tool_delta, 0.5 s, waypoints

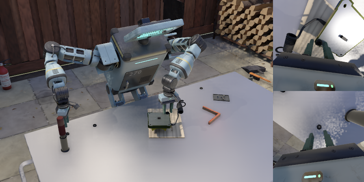R -423 1088 1434, 0 100 0, -3 0 -100, 34. L 185 1057 1510, 0 100 1, -95 0 -32, 32. Base. Camera 1170, 0 52 86, 100 0 0

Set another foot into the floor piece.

R498504548 L468437450500501500497 B499500500
